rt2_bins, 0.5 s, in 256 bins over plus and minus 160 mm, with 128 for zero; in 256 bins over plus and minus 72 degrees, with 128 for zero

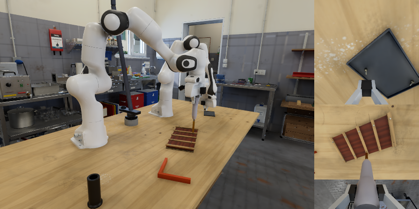R 481 26 245, 2 0 -100, 0 100 0, 34. L 305 663 35, 0 0 -100, 95 -32 0, 0. Camera 904 -931 464, -57 79 -23, 81 59 2

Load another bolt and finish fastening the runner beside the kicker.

0 127 128 116 128 128 128 177 128 136 121 128 128 128 255
